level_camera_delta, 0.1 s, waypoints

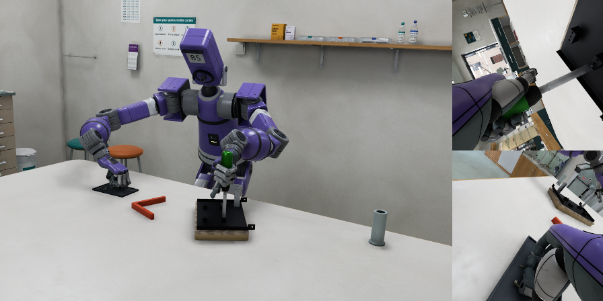R -389 566 1656, 5 100 -2, 93 -6 -37, 0, tips 18 40 104, 19 54 105, 7 44 70, -10 40 62. L 45 401 1251, 50 33 -80, 86 -9 50, 0, tips 65 -95 79, 21 -30 72, 5 -28 60, -11 -25 55. Base. Camera 1324, 1 23 97, 100 -4 0

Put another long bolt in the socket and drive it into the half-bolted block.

R500500500500500500501t500503500i500497500m500500496r500501495 L500501500499500499500t499500501i500499495m500496498r499496495 B500500500
